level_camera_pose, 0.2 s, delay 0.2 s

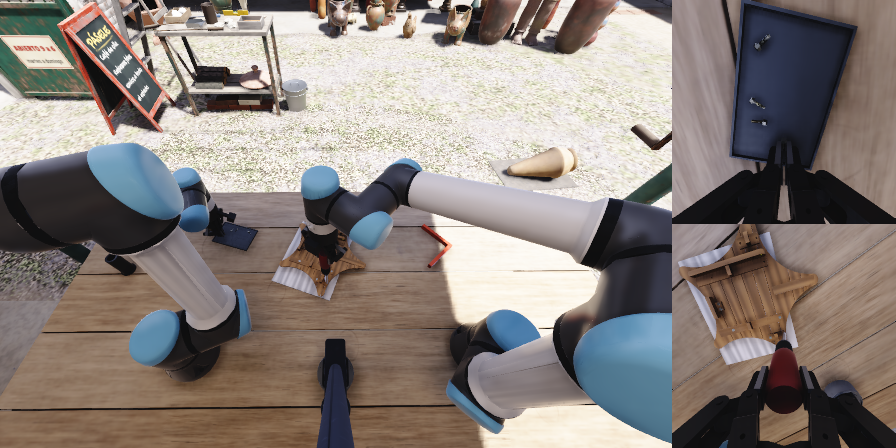R -32 643 359, 0 100 -2, 82 -1 -57, 34. L -447 827 563, 0 100 0, -10 0 -99, 2. Camera 855, 0 81 59, 100 0 0
R492661340500600498582499443034 L388707391500600500490500401002

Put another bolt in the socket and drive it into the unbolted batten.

R492662340500600498582499443000 L392702390503600498488498401002
